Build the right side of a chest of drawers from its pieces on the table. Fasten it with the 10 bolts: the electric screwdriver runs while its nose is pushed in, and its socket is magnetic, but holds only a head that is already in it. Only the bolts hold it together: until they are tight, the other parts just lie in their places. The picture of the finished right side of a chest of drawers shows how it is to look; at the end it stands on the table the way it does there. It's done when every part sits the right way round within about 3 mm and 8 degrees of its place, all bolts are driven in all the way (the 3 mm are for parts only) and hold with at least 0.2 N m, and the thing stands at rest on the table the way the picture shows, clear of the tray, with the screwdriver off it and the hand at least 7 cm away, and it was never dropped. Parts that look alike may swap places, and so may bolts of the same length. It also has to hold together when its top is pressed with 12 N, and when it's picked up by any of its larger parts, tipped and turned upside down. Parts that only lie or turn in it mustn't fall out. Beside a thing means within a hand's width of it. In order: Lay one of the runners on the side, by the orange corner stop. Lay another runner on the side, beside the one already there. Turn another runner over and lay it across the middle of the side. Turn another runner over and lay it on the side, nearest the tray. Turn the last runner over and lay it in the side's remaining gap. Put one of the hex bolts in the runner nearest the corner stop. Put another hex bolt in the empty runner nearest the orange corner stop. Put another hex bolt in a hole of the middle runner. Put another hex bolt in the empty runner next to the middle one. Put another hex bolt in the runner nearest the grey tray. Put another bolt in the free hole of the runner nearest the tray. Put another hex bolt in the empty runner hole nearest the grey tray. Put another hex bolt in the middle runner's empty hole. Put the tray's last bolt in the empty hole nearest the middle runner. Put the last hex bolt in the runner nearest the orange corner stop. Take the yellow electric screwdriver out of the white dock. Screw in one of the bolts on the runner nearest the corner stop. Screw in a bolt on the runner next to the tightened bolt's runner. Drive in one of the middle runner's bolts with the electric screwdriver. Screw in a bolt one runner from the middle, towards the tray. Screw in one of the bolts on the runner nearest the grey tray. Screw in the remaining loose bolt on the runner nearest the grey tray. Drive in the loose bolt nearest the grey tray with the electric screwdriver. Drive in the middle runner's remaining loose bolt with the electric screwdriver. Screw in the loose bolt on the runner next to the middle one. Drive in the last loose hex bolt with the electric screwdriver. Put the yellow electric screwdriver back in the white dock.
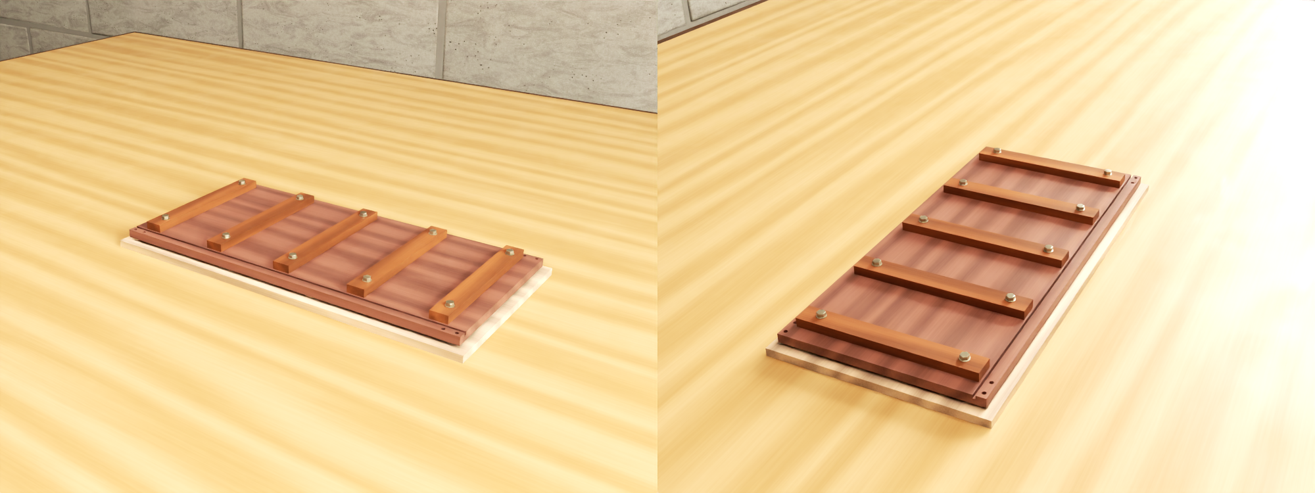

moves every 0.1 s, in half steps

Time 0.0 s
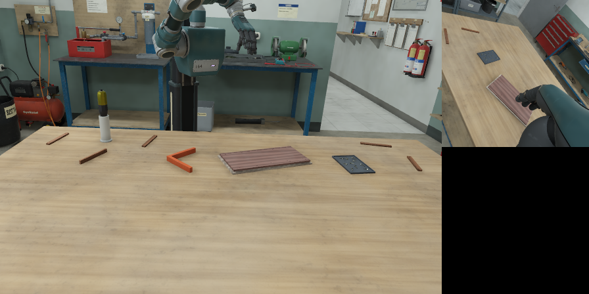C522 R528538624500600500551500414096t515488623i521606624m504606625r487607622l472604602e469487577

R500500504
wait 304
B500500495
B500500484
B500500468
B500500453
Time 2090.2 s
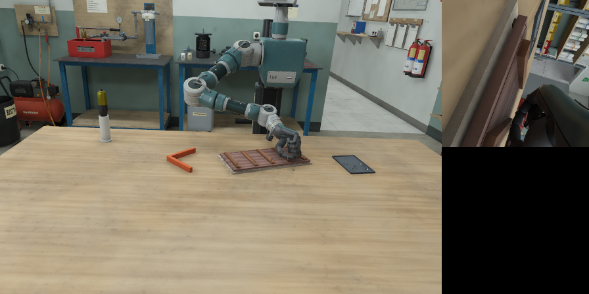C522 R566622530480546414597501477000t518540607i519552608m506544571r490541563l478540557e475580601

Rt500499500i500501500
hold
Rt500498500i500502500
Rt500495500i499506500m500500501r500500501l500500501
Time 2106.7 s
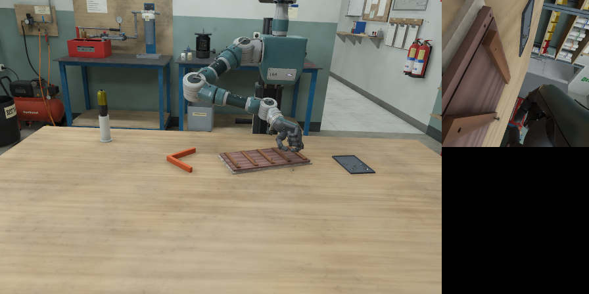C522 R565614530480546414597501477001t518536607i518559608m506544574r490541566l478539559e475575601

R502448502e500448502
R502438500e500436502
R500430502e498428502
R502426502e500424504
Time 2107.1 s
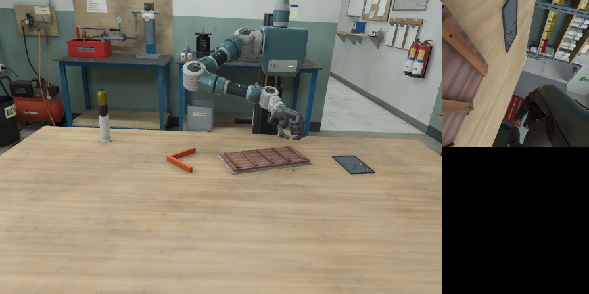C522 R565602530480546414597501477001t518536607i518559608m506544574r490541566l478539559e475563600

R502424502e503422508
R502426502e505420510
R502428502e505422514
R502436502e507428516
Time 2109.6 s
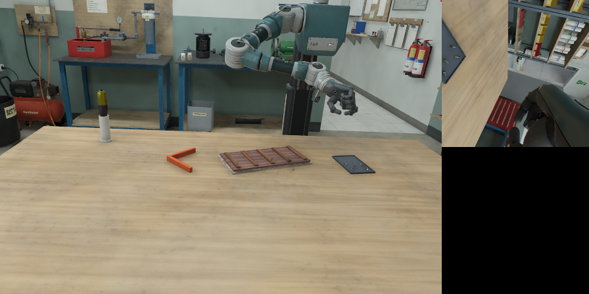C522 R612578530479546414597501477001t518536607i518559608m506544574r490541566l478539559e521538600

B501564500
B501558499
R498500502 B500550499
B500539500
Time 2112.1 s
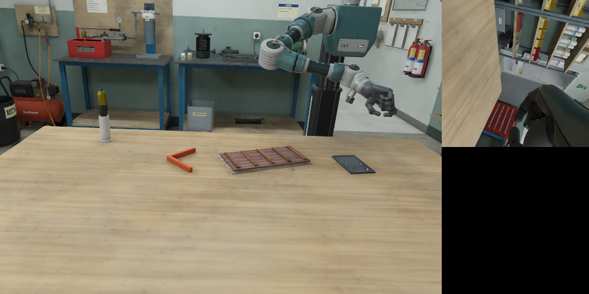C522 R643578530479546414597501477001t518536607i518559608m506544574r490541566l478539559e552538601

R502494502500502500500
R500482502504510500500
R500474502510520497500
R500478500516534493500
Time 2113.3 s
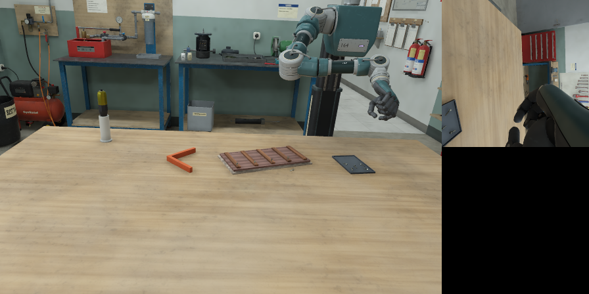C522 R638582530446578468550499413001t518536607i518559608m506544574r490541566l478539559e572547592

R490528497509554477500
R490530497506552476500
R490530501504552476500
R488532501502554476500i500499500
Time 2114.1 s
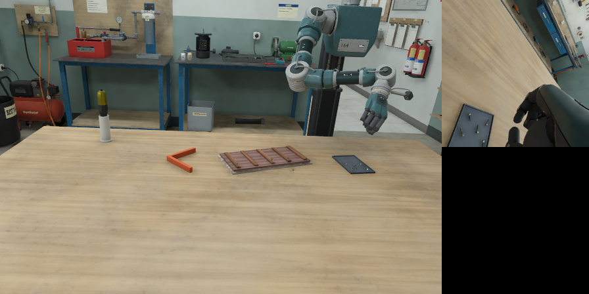C522 R633596531470595504477497403000t518536607i518558608m506544574r490541566l478539559e582559596

R486538501490552477500
R486542503489552479500
R488544505487554479500
R488546507483554481500
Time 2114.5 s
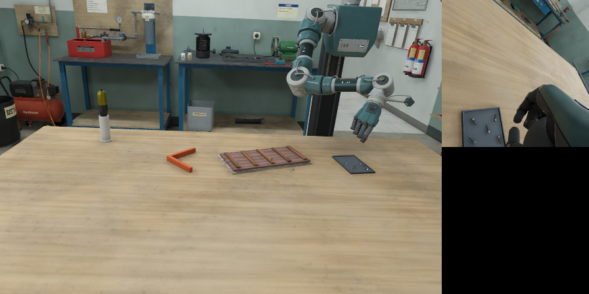C522 R631605531487599505442496418000t518536607i518558608m506544574r490541566l478539559e585565601

R488546507481554481500
R488548507479552483500e518528525
R488552507479552485500
R489556509479550489500
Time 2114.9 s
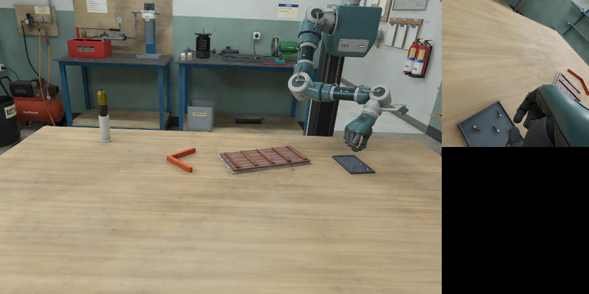C522 R628616532498600493416495445000t518536607i518558608m506544574r490541566l478539559e589571606

R491556509479546491500
R495552508483534493500
R498540506490520497500
R498520504496510498500
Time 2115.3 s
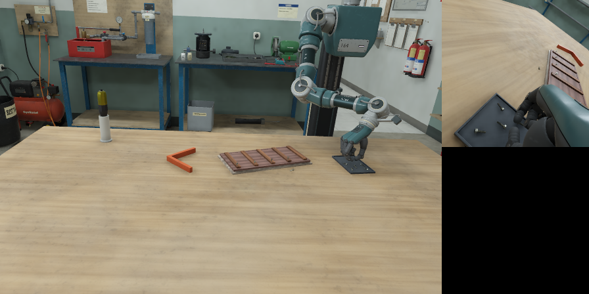C522 R627625533500599484407494465000t518536607i518558608m506544574r490541566l478539559e594576611

R500506502
hold
hold
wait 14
R502498500
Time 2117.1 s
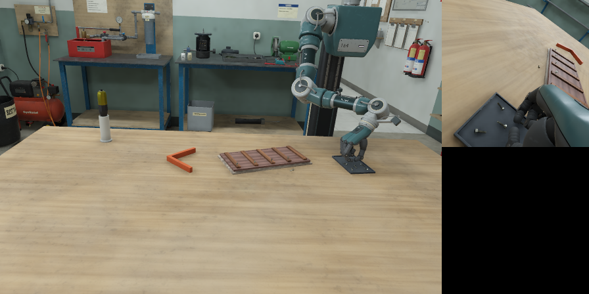C522 R627625533500599484406494465000t518536607i518558608m506544574r490541566l478539559e594576611

R502500496500502500500
R504500496500504500500
R504500498500506500500
R504500498
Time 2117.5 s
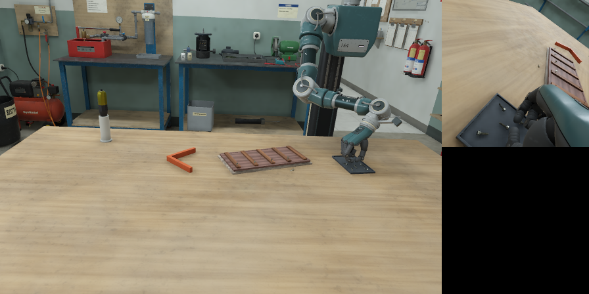C522 R627626532500599484405495468000t518536607i518558608m506544574r490541566l478539559e596576610

R502500498500504498500
R502500498500504498500
R504500498500504498500
R504502498500504500500
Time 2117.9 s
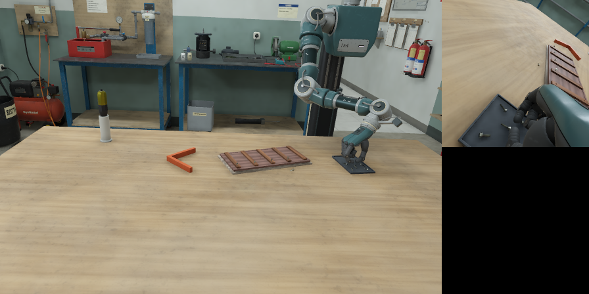C522 R627626531501599484405496470000t518536607i518558608m506544574r490541566l478539559e597575610

R504500498500504500500
R502500496500504500500
R502500496500504498500
R504500498500504498500
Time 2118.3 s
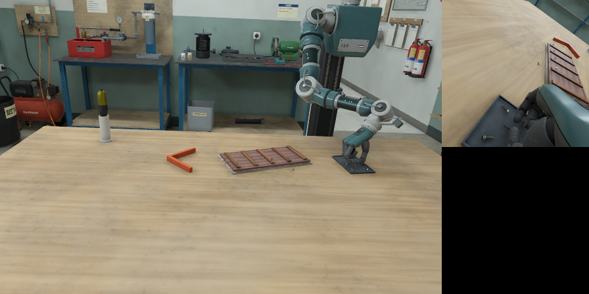C522 R628626530501599484404497473000t518536607i518558608m506544574r490541566l478539559e599575609

R504500498500504498500
R504500498500504500500
R504500498500504500500
R504500500500504500500
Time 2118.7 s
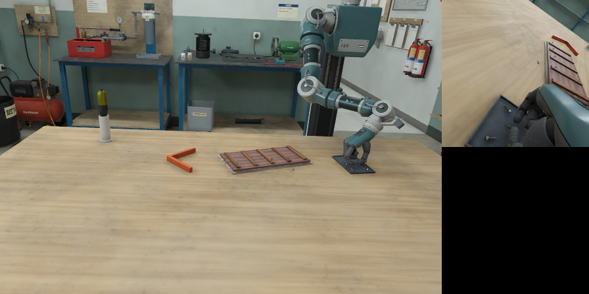C522 R628626529501599484403497476000t518536607i518558608m506544574r490541566l478539559e600575608

R502500500500504500500
R502504500500504500500
R504506500
R504508500
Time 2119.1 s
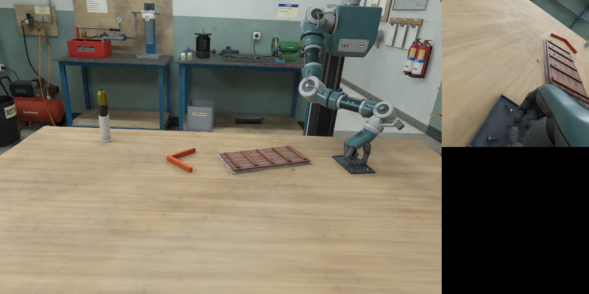C522 R629628529501599484402497478000t518536607i518558608m506544574r490541566l478539559e602574608

R502508502
R500508502
R502508502
R502506502
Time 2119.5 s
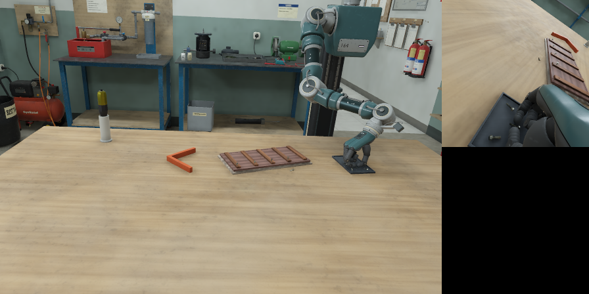C522 R629629529501599484402497478000t518536607i518558608m506544574r490541566l478539559e602575608

R502506502
R500504502
R502498502t500503500i501496500
Ri501495500
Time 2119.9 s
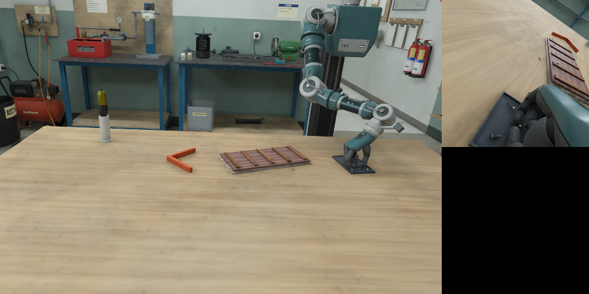C522 R629630529501599484403497478000t518536606i518557608m506544574r490541566l478539559e603575608

Rt500503500i501495500
Rt500503500i500496500
Rt500503500
Rt500501500i500499500
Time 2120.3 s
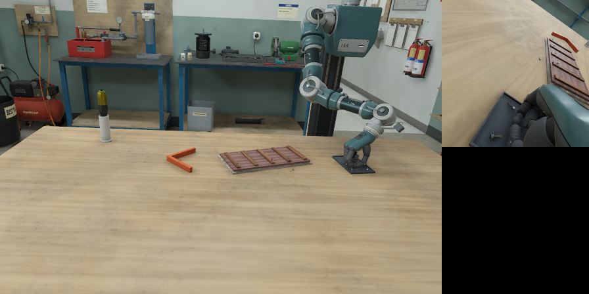C522 R629629529501599484403497478000t518540607i519552609m507544574r490541566l478539559e603575608

R500500502t500501498i500498498m500500499r500500499
Rm500500497r500500497l501501498
Rt500502498i500497498
Rt500502499m500500497r500500497l501500497
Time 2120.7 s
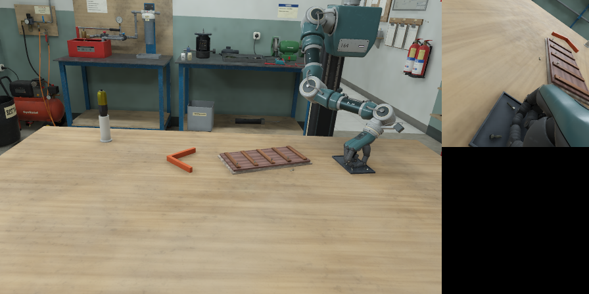C522 R629630529501599484403497478000t518539606i519552608m507544571r490541563l479540557e603575608

Rm500500497l500500498
Rr500501498l500500498
hold
hold
hold
hold
hold
hold
Rm500500499
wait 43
Rt500502500
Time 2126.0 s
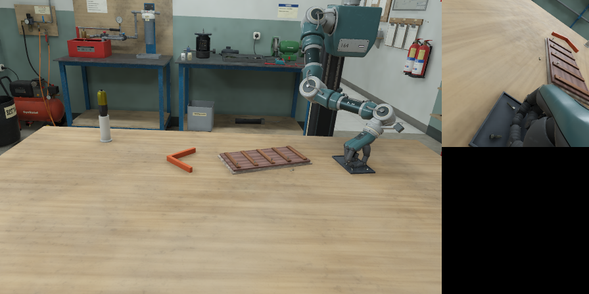C522 R629630529501599484403497478000t518539606i519552608m507544568r490542561l479540555e603575608

R500496502i500498499m500500501
R498488502500498500500t500501500r500499501
R494472502504490502500m500500502l500500501
R490458503508478503500
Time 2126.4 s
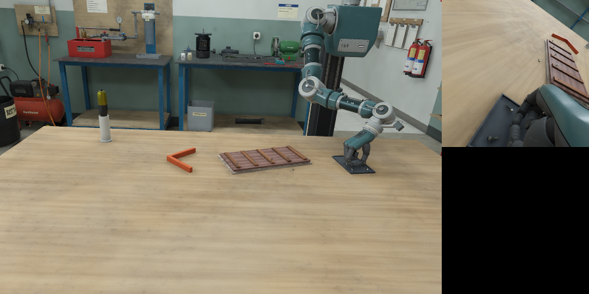C522 R628627529501599485403497475000t518539606i519552608m507544569r490541562l479540555e601575608

R482454501514462505500r500500501
R474458502518452507500m500500501l500500501
R472466502521446511500r500500501
R474474504521444513500m500500501e439478490
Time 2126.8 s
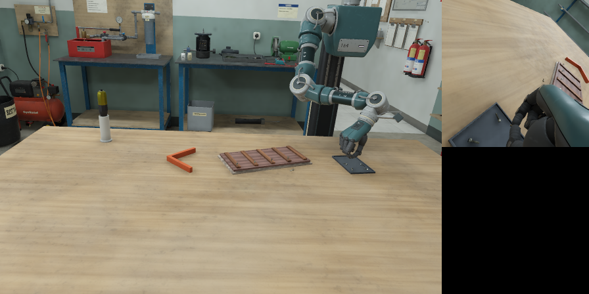C522 R624620529500600495413497452000t518539606i519552608m507544570r490541562l479540556e590572607

R474480504521442515500r500500501l500500501
R474482502519444517500
R474484502515444519500
R474484506513444519500m500500501
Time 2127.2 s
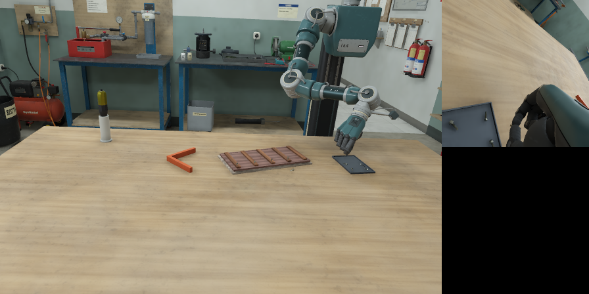C522 R617616530486599507442498418000t518539606i519552608m507543571r490541563l479540557e579568606

R474486506511444521500
R474486506509444521500
R474490508508444524500i500499499e444468506
R472490508506444524500
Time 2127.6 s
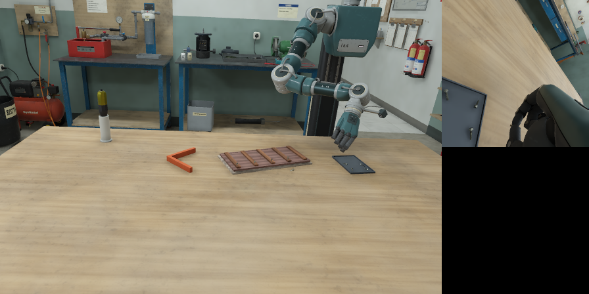C522 R611613531468595505479498402000t518539606i519552608m507543571r490541564l479540558e568563607

R472492508504444524500
R475494510502444524500
R475496512498444524500
R473496510495442522500
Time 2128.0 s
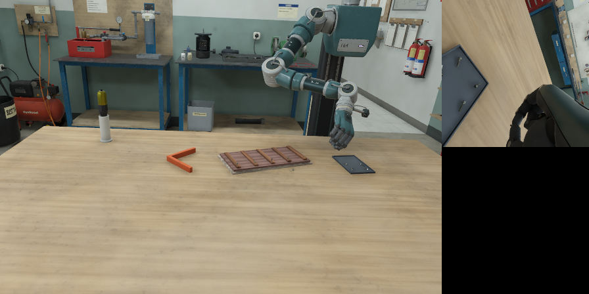C522 R605612532453588490518499402000t518539606i519552608m507543571r490541564l479540558e557557610

R471498510493442522500
R471498510491444523500
R471500512487444521500e442460534
R469500512487444519500
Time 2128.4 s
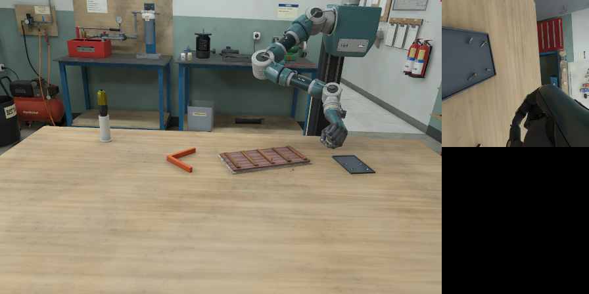C522 R599611532448578465555499417000t518539606i519552608m507543571r490541564l479540558e546550617

R467502512485444517500
R467504512483444517500
R465508512481444515500
R465508510479444513500
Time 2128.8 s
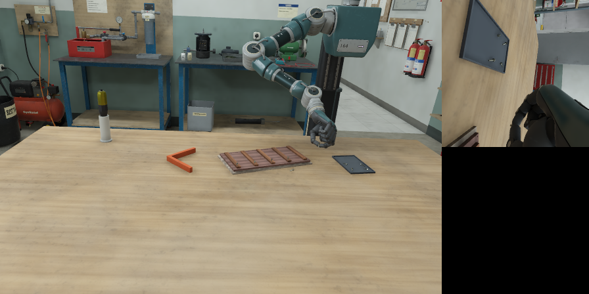C522 R593611533456568441580500440000t518539606i519552608m507543571r490541564l479540558e536543626

R465510510479444509500
R469512510478446507500
R473514510482454505500
R477518510486464505500
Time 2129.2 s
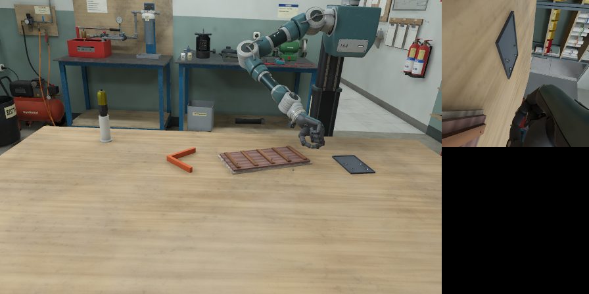C522 R586613534481555418597500477000t518539606i519552608m507543571r490541564l479540558e533546638

R476518506486468505500i500499500
R482524505488472503500
R486528505488478501500
R494520502492486499500
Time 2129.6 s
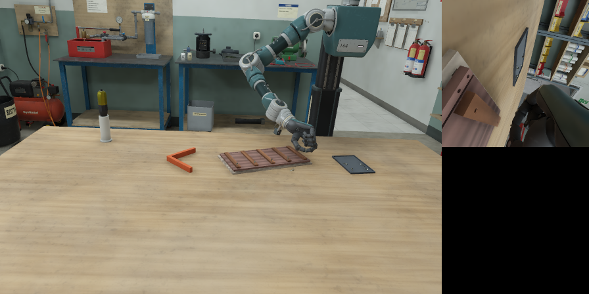C522 R583618535497548412600501497000t518539606i519552608m507543571r490541564l479540558e540559648

hold
hold
hold
hold
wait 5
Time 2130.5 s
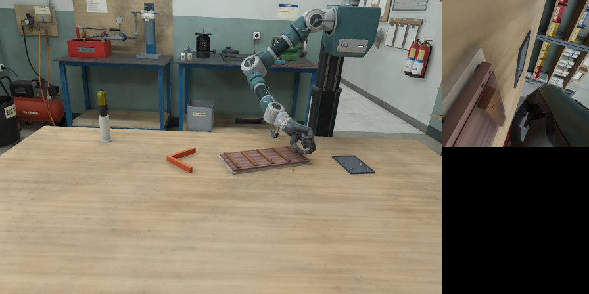C522 R582619535499546411600500499000t518539606i519552608m507543571r490541564l479540558e541561649

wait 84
R500502502
R500506504
R500508504
R500508504
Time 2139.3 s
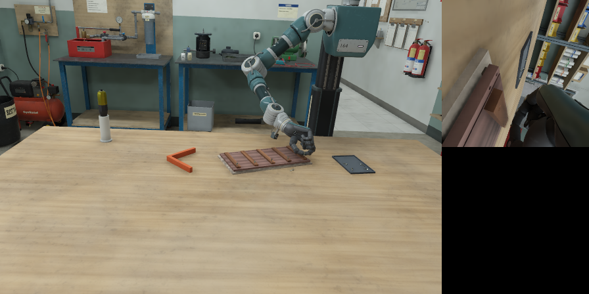C522 R582621535500546411600500500000t518539606i519552608m507543571r490541564l479540558e542562649

R500508504
R500506504
hold
R502500502
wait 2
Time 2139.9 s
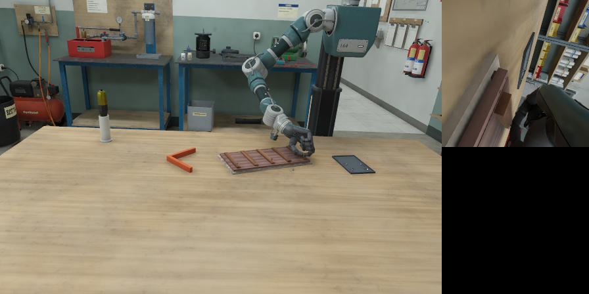C522 R582622536499546411600500499000t518539606i519552608m507543571r490541564l479540558e543563649

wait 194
R502498502
hold
hold
R502500502
hold
hold
hold
hold
hold
hold
hold
hold
hold
hold
hold
hold
hold
hold
hold
hold
hold
hold
hold
hold
hold
hold
hold
hold
hold
hold
hold
hold
hold
hold
hold
hold
hold
hold
hold
hold
hold
hold
hold
hold
hold
hold
hold
hold
hold
hold
hold
hold
hold
hold
hold
hold
R502496502
hold
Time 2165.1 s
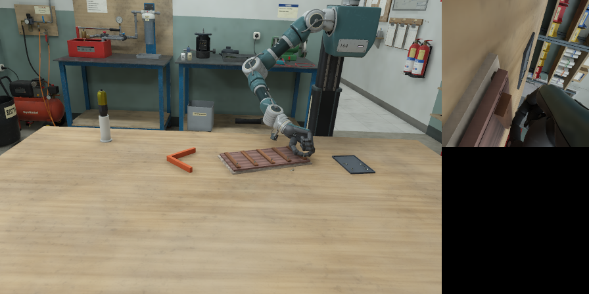C522 R582622536499546411600500499000t518539606i519552608m507543571r490541564l479540558e543563649

hold
hold
R502500502
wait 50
R502496502
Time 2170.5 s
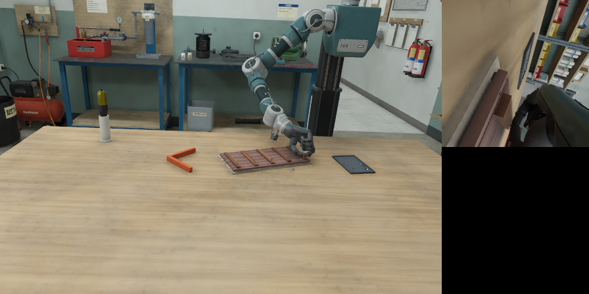C522 R582622536499546411600500499000t518539606i519552608m507543571r490541564l479540558e543563649

hold
R500498502
hold
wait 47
R502500500
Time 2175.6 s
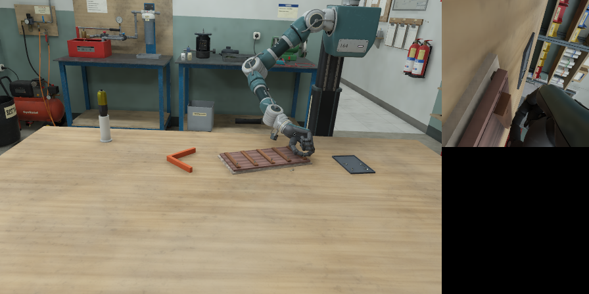C522 R582622536499546411600500499000t518539606i519552608m507543571r490541564l479540558e543563649

hold
hold
hold
hold
hold
hold
R502498502
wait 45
R502496502
hold
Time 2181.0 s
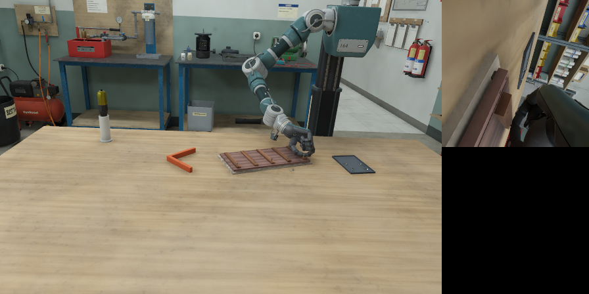C522 R582622536499546411600500499000t518539606i519552608m507543571r490541564l479540558e543563649

R502500504
hold
R502500502
hold
hold
